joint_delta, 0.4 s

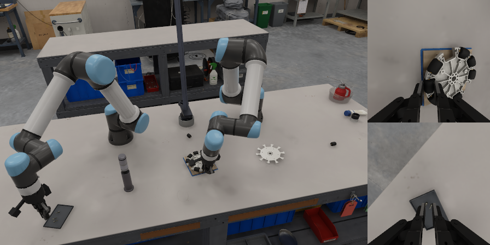R joints -41 26 99 126 90 4, 607 -718 76, 0 0 -100, -71 -70 -1, 13. L joints 28 32 94 106 79 -57, 465 -1 41, -39 -2 -92, -91 -12 39, 20. Camera 1388 -264 958, -82 14 -56, 20 98 -4

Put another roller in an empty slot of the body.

L491493519523481487515
